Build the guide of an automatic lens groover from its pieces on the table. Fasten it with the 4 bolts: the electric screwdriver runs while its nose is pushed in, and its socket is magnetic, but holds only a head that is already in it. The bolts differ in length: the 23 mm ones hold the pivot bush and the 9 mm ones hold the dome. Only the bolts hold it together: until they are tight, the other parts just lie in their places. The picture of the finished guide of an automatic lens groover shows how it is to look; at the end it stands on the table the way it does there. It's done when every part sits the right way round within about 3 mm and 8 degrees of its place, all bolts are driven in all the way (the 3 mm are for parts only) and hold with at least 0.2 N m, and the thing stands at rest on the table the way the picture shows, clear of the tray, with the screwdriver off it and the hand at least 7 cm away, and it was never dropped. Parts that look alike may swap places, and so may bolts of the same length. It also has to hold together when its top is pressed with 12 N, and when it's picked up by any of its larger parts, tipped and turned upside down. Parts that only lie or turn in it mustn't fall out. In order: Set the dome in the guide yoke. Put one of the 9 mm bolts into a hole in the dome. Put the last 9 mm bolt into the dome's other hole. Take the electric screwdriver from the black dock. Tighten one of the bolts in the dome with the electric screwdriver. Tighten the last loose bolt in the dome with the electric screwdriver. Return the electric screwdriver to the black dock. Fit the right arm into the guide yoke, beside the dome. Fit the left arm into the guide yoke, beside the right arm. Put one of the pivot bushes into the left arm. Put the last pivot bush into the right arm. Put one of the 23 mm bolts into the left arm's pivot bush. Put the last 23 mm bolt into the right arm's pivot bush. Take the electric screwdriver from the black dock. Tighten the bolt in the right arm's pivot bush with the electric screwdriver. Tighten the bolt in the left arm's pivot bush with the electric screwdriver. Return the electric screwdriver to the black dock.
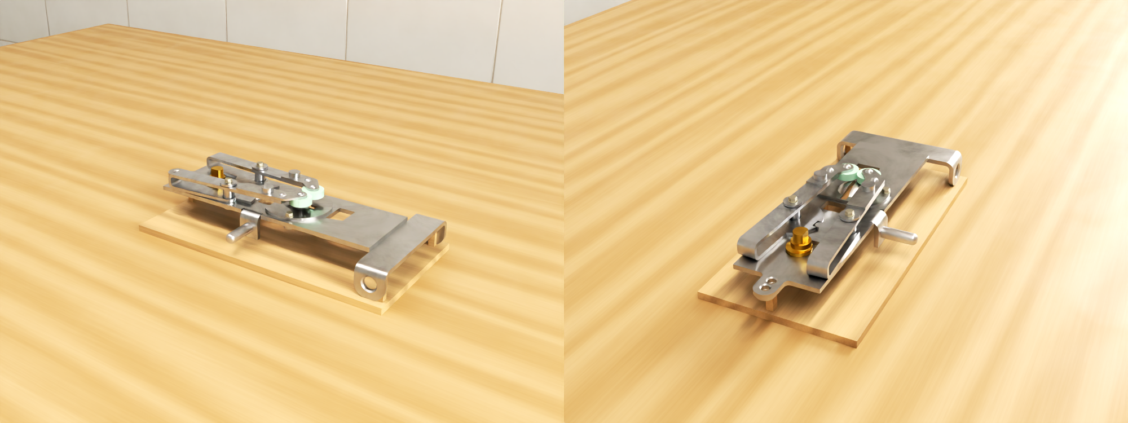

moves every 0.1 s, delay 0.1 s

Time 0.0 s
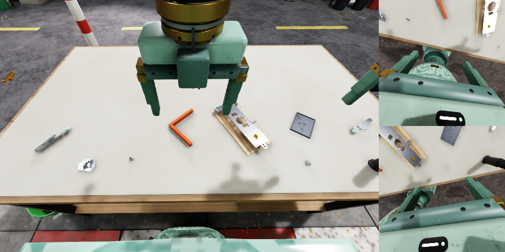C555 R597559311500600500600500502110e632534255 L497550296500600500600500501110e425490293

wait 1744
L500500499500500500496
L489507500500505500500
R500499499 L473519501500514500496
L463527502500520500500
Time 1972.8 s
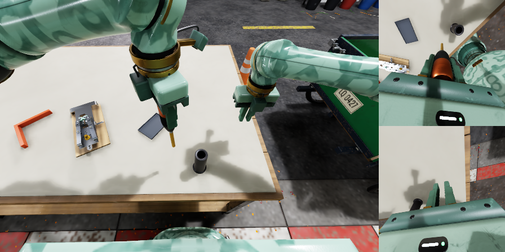C555 R544603333500600500600500503014e605542295 L487566304500600499546500411036e417529306

L539499491500512499500
L528504493500509499500
L514506497
L503504499
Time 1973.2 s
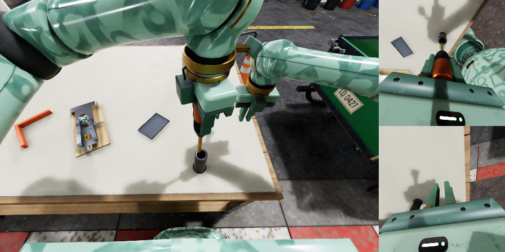C555 R544603333500600500600500503014e605542295 L504566300500600499529499404036e435530309

hold
L500499500500500500500
hold
hold
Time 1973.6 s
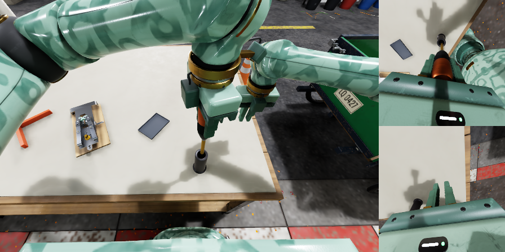C555 R544603333500600500600500503014e605542294 L505567300501600499529499404036e435531309

hold
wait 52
L499500499
L499506500
L499513501
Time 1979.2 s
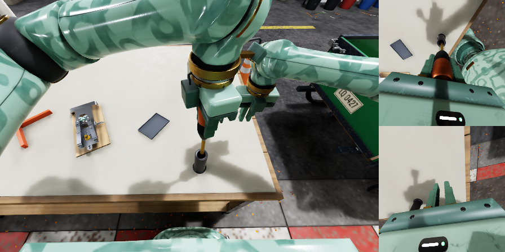C555 R544603333500600500600500503014e605542295 L505569300500600499529499404036e435532309

L500519500
L501522499e501523500
L501524498
L501525498
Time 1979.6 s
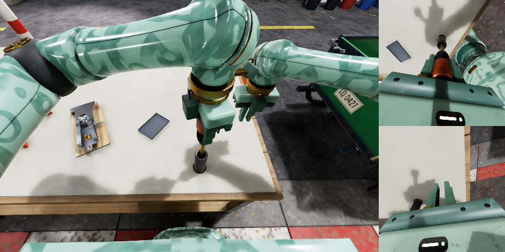C555 R544603333500600500600500503014e605542294 L505579300500600499529499404036e435541309

L500524498
L500522498
L499522499
L499521499e499523495
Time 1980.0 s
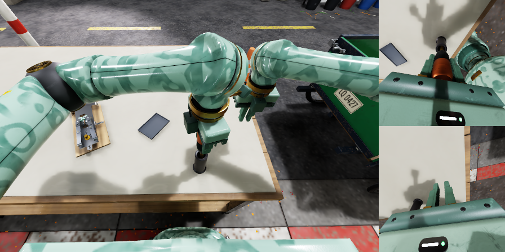C555 R544603333500600500600500503014e605542294 L505589300500600499529499404036e435550308

L499515499
L500506500
L500501500
hold
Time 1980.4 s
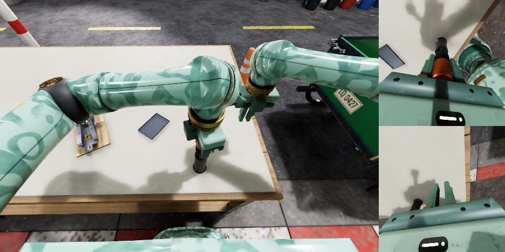C555 R544604333500600500600500503014e605542295 L505594300500600499529499404036e435555307

hold
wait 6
L499501499
L499502499
L500503500
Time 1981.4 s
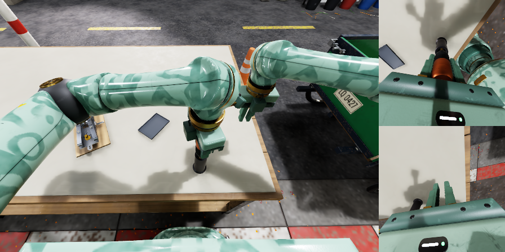C555 R544604333500600500600500503014e605542295 L505595300500600499529499404036e434555306

L500504500
L500504499
L500503499
L499503500
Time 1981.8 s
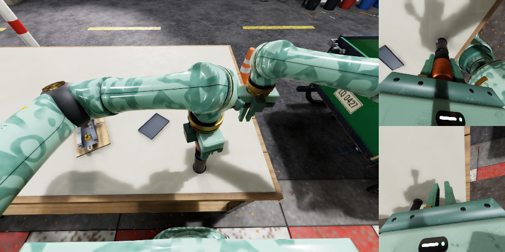C555 R544604333500600500600500503014e605542295 L505597300501600499529499404036e434558306

L499503500
L500498499
hold
hold
